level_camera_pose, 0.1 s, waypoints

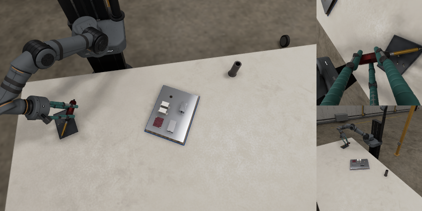R -449 922 378, 51 82 26, 6 27 -96, 45. Base. Camera 1002, -2 92 40, 100 2 0
R388731344551582526506527404045 B500500500

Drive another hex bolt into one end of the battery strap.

R388730344550583526505527404030
